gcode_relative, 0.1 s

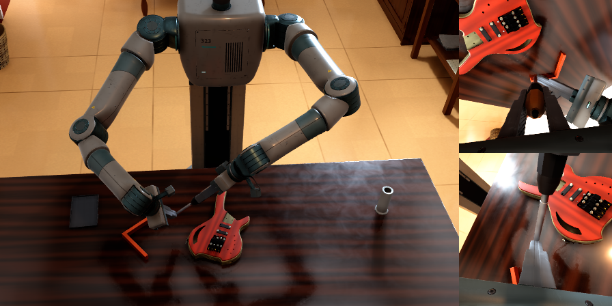R 587 -195 106, -46 36 -81, 89 23 -40, 0. L 611 -92 221, -20 -58 -79, 79 -57 22, 27. Base. Camera 1805 -134 1547, -72 7 -69, 8 100 3

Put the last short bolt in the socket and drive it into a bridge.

T2 G91 G1 X0.0 Y0.0 Z0.0 A0.0 B0.0 C0.0 S0.0
